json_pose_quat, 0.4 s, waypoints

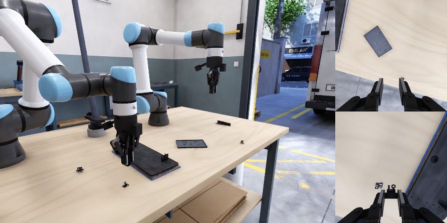R 528 -104 88, 0 0 -100, -36 93 0, 24. L 517 392 284, 0 0 -100, -31 95 0, 30. Camera 1067 -408 379, -72 66 -22, 67 74 0
{"right": {"position": [0.528, -0.104, 0.088], "rotation": [0.002, -0.182, 0.983, -0.001], "gripper": 0.024}, "left": {"position": [0.517, 0.392, 0.284], "rotation": [0.000, -0.156, 0.988, -0.001], "gripper": 0.030}}

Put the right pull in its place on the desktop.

{"right": {"position": [0.567, 0.031, 0.094], "rotation": [0.000, -0.041, 0.999, -0.005], "gripper": 0.000}, "left": {"position": [0.477, 0.515, 0.220], "rotation": [0.002, -0.275, 0.961, 0.002]}}
